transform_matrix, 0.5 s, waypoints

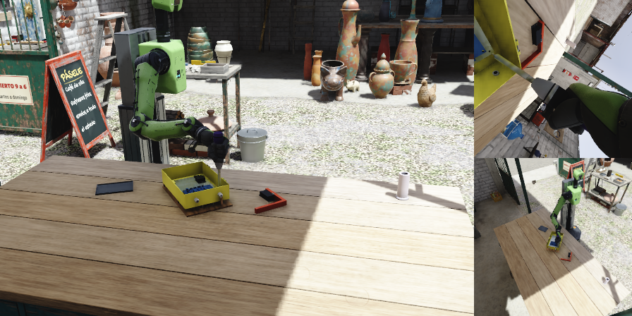R 624 -605 965, 39 -91 -13, 90 41 -13, 0, tips 36 63 103, 20 35 72, 5 34 71, -9 30 66. Base. Camera 1361 -2033 1590, -39 84 -37, 91 41 -3
matrix: -0.174 0.902 0.394 0.624 0.061 0.410 -0.910 -0.605 -0.983 -0.134 -0.126 0.965; gripper: 0.000; thumb: 0.036 0.063 0.103; index: 0.020 0.035 0.072; middle: 0.005 0.034 0.071; ring: -0.009 0.030 0.066
base: 0.000 0.000 0.000

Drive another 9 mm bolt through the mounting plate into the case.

matrix: -0.174 0.900 0.400 0.623 0.067 0.416 -0.907 -0.603 -0.982 -0.131 -0.133 0.959; thumb: 0.034 0.065 0.102; index: 0.022 0.046 0.057; middle: 0.006 0.042 0.055; ring: -0.010 0.041 0.053
